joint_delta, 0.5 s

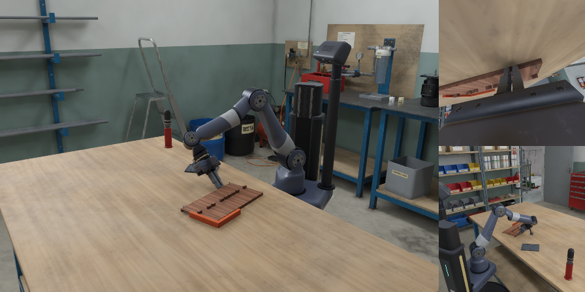R joints 38 40 72 36 91 55, 489 -165 20, 11 66 -74, -99 16 0, 6. Torso joints 247. Base. Camera 1806 550 660, -84 -46 -30, -48 88 0

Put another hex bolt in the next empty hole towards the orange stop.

R500500501500499499505
